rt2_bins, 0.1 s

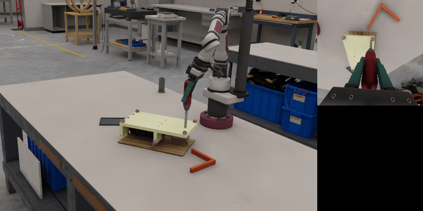R 370 182 248, 17 -30 -94, 87 50 0, 33. Camera 1306 1280 699, -56 -77 -32, -81 58 4

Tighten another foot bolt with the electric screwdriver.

0 129 129 126 128 128 128 255
